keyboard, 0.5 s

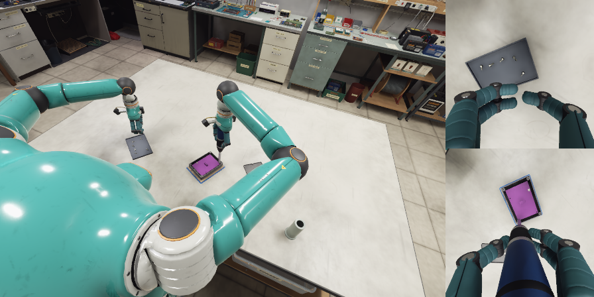R 42 591 568, -1 100 2, -38 -3 92, 27, tips 0 -23 144, 12 21 146, -12 21 146. L -347 697 715, 2 100 -2, -12 2 99, 6, tips 0 12 129, 12 -11 131, -12 -11 131. Base. Camera 1530, 6 74 66, 100 -8 0

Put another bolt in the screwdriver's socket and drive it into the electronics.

R> x15 L> a3 f22 w3 e4 j1
